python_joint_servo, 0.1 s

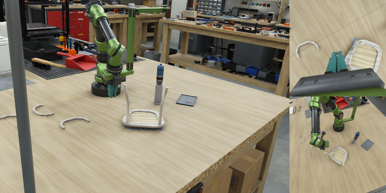R joints 65 31 39 96 -46 91 -30, 305 -225 134, -24 14 -96, 31 95 6, 6. Camera 1208 -1032 596, -62 70 -36, 73 68 6
arm.servo_j([1.129, 0.538, 0.680, 1.674, -0.795, 1.594, -0.518])
arm.gripper.move(0.006)

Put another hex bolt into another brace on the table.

arm.servo_j([1.132, 0.509, 0.501, 1.720, -0.643, 1.396, -0.702])
arm.gripper.move(0.000)
